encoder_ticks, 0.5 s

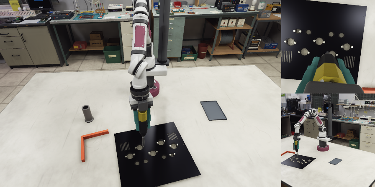R joints 5 26 103 -9 49 -33, 436 -29 157, 17 4 -98, 21 -98 0, 33. Camera 883 -28 675, -78 -1 -62, 2 100 -3
2109,2342,3216,1950,2604,1667,33

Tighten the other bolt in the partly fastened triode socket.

2114,2341,3239,1961,2578,1665,0
